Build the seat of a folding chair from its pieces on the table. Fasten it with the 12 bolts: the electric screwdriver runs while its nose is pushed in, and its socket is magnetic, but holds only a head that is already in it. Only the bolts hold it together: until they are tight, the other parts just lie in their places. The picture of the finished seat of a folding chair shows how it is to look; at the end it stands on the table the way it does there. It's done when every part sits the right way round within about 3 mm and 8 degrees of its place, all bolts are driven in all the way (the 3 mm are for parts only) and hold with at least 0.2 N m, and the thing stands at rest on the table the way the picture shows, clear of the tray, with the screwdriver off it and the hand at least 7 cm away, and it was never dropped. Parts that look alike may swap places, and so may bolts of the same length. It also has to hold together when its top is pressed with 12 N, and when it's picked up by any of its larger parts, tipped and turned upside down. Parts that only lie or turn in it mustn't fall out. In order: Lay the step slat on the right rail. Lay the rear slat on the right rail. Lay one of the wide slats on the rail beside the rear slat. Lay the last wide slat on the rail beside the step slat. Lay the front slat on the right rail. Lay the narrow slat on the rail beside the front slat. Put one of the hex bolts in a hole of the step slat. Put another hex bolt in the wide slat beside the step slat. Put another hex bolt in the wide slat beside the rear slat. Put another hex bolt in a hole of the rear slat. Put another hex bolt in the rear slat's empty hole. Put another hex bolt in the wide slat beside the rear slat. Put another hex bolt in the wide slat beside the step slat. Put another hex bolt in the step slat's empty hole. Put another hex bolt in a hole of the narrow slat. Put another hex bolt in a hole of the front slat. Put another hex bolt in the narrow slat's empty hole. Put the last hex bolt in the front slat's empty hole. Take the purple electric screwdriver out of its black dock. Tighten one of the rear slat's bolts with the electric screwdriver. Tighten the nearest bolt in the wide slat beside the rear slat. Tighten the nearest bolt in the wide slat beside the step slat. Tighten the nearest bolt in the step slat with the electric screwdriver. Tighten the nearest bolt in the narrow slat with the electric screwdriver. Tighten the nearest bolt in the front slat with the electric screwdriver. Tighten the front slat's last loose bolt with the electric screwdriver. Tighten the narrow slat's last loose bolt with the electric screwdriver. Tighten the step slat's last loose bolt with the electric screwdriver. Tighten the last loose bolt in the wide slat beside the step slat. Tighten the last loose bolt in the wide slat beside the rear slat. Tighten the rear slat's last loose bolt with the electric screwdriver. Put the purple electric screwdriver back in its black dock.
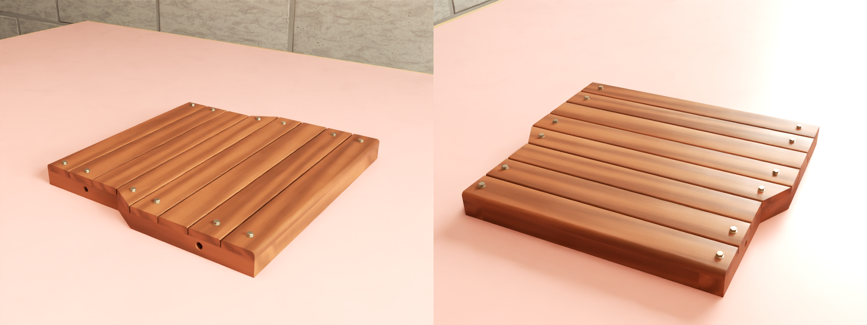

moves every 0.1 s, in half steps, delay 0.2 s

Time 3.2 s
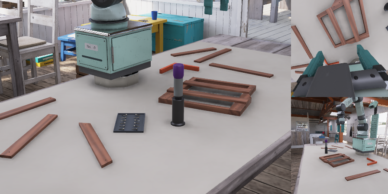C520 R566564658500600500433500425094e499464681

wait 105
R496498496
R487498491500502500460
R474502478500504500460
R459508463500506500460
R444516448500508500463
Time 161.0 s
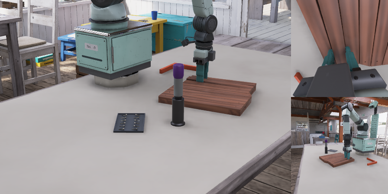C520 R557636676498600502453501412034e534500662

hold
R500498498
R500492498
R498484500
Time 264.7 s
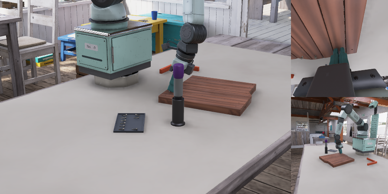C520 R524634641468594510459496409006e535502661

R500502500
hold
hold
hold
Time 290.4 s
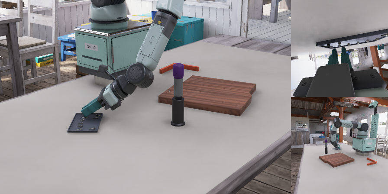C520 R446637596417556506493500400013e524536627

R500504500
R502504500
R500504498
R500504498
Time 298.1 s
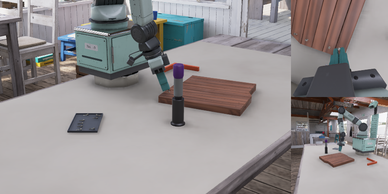C520 R518630634534594500502500400006e487495623

R494506498498498500500
R494506500
R492506501
R494506500
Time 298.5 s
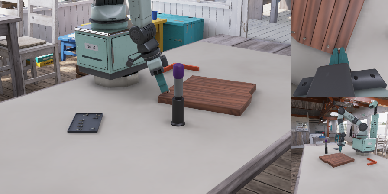C520 R517632634533594500503499400006e486496623

R494506500
hold
R498504498
R500504498
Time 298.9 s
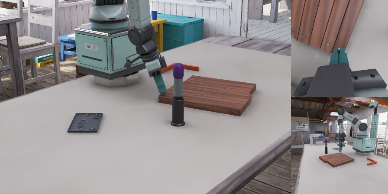C520 R515633634533594500503499400006e486498622

R500504500
hold
R500502500
R500504500
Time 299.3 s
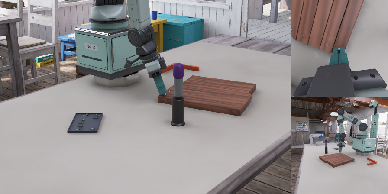C520 R515634634533594500503499400006e487498621

hold
R500502500
R500502500
hold
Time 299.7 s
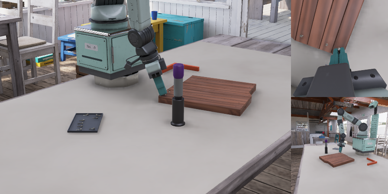C520 R515635634533594500503499400006e487499621

R498502500
hold
hold
hold
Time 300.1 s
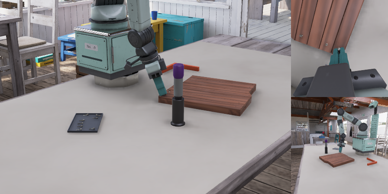C520 R515635634534594500503499400006e487499621

hold
R500500500500500500514
R500500500500500500507
hold
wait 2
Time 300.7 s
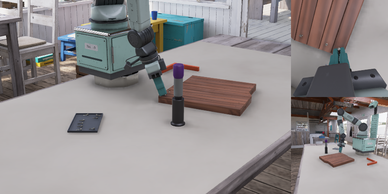C520 R515635634534594500503499400007e487499620

hold
hold
R500496500
R498488500
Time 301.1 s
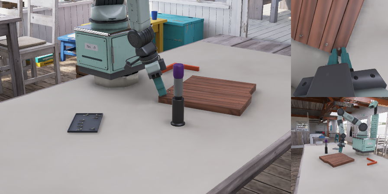C520 R515635634534594500503499400013e487500620

R502480502
R506474502
R510474501
R510480499
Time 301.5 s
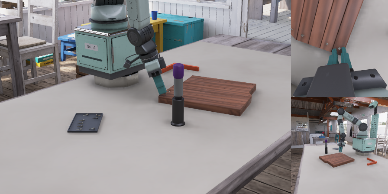C520 R515633634534594500503499400013e486497622

R506490500
R502496500
hold
hold
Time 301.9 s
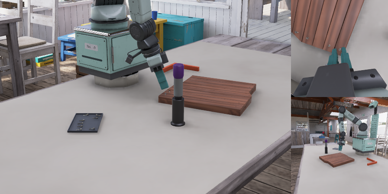C520 R517628634534594500503499400013e485493625

hold
hold
hold
hold
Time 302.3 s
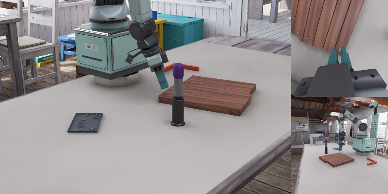C520 R517628634534594500503499400013e485493625

hold
hold
hold
hold
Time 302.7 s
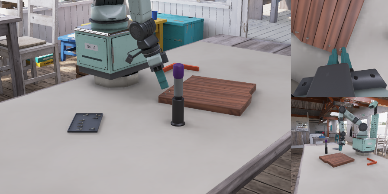C520 R517628634534594500503499400013e485493625

hold
hold
hold
hold
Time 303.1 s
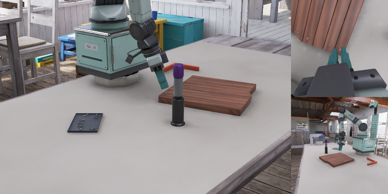C520 R517628634534594500503499400013e485493625

hold
hold
hold
hold
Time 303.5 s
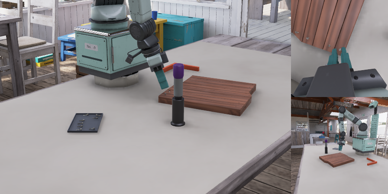C520 R517628634534594500503499400013e485493625

hold
hold
hold
hold
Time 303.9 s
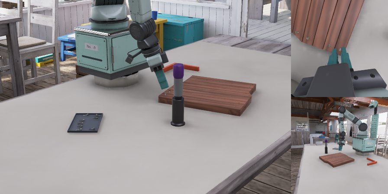C520 R517628634534594500503499400013e485493625

hold
hold
hold
hold
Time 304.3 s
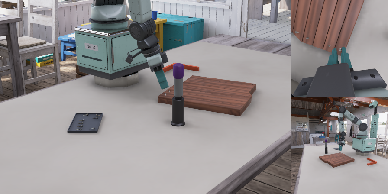C520 R517628634534594500503499400013e485493625

hold
hold
hold
hold
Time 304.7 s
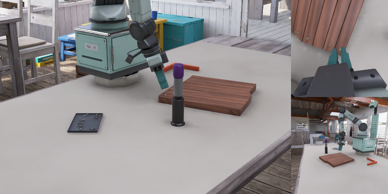C520 R517628634534594500503499400013e485493625

hold
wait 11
R498498498500500502500
R494494496502500504500
R479492489505498510508
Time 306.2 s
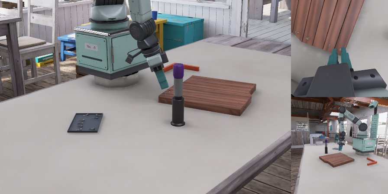C520 R517628634534594500503499400013e485493625

R460492477509496517500
R441494464514494529500
R424498453519494539500
R414502446517496545500
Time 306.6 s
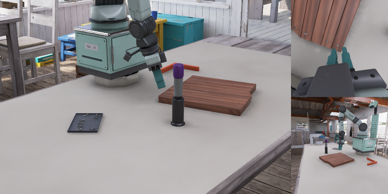C520 R513627632527596504504503400021e482490626

R408506443514496551500
R406508443508496554500
R403508439504496556500
R403506437500498556500
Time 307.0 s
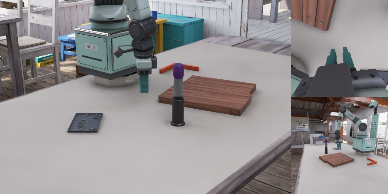C520 R495627621496599516505516401021e479491625

R405504437494498557500
R407506441490498555500
R406510443488498553500
R404516445486498551500
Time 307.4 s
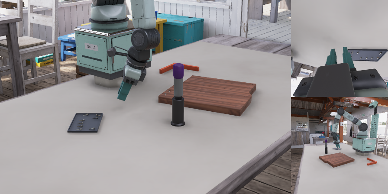C520 R478628609462591517500518402021e492499623

R406518447484496549500
R421518456485496543500
R437520464488496533500
R460520477491498521500
